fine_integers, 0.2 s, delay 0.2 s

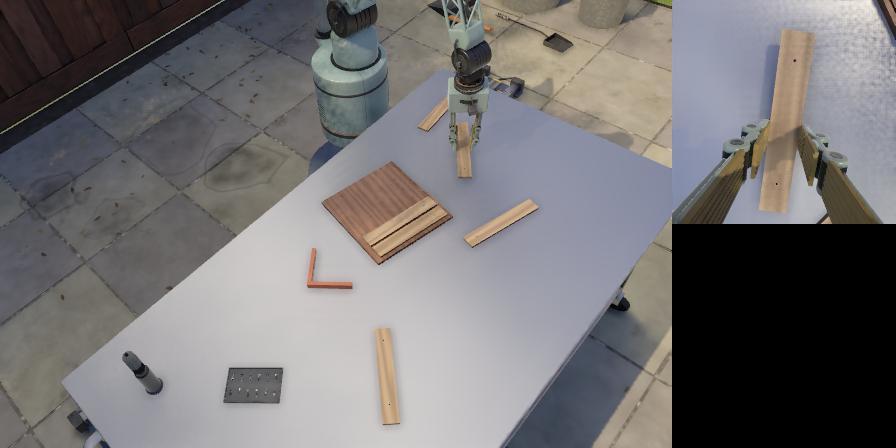R 184 -564 53, 0 -1 -100, -90 45 0, 41. Base. Camera -580 -1758 1404, 15 61 -78, 93 -36 -10
18397,-56395,5325,16526,-26676,125,4098,0,0,0

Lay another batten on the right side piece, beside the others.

13894,-58144,7843,20241,-23796,101,2539,4,-4,1
